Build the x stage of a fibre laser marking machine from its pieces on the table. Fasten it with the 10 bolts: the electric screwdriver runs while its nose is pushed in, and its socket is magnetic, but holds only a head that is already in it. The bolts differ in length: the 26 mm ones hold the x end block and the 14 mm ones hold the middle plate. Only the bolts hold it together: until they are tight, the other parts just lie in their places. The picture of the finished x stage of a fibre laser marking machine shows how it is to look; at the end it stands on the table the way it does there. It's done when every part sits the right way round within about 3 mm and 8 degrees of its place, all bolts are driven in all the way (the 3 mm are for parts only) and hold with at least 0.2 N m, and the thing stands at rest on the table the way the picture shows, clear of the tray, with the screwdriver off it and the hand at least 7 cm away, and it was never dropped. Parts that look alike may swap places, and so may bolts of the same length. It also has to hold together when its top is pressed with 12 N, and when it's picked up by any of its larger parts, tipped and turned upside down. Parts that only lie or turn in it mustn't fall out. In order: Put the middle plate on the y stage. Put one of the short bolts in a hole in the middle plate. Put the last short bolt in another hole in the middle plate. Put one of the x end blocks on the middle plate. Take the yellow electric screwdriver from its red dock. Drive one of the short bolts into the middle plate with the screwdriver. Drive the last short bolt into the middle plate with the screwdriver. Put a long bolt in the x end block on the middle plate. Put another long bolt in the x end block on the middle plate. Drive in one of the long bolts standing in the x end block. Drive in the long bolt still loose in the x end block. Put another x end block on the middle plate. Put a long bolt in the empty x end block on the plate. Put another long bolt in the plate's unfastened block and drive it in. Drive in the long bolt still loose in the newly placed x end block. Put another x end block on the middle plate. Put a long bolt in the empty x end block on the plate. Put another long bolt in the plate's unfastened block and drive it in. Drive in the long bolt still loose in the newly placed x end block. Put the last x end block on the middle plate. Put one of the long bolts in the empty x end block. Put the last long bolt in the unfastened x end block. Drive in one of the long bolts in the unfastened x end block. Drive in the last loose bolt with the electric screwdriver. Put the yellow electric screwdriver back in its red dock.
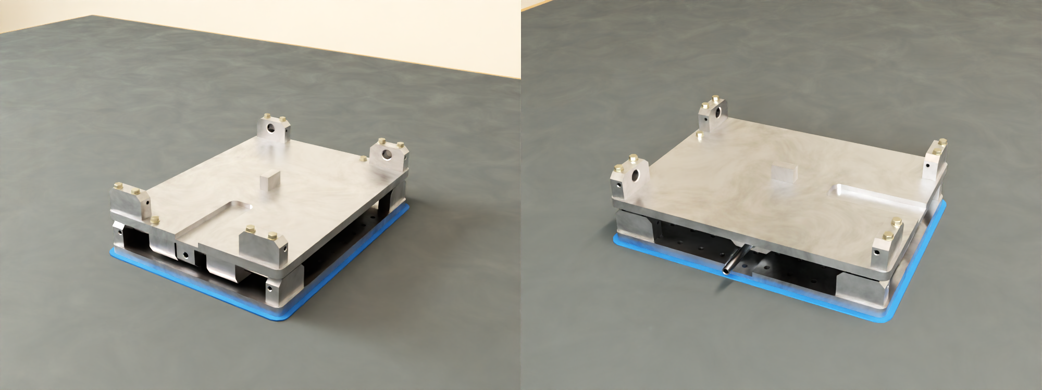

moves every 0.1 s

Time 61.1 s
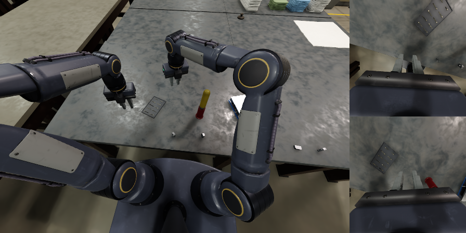C559 R501626375496599511595500530024e553551307 L446625337500600500599500514023e428532269

B500553500
B501546500
B501541500
B500533500
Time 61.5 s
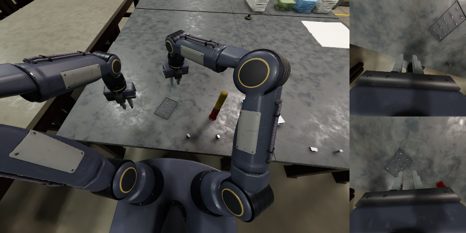C559 R501626375497599511595500530024e551551307 L447625337500600500599500514023e426532269

B500527500
B500520500
B500511500
hold
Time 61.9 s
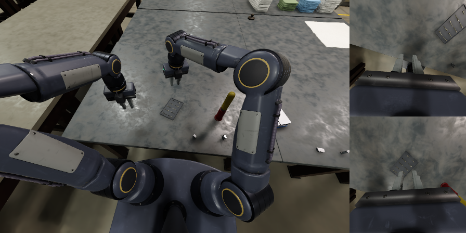C559 R501626375497599511595500530024e551551307 L447625337500600500599500514023e426532269

hold
hold
hold
hold
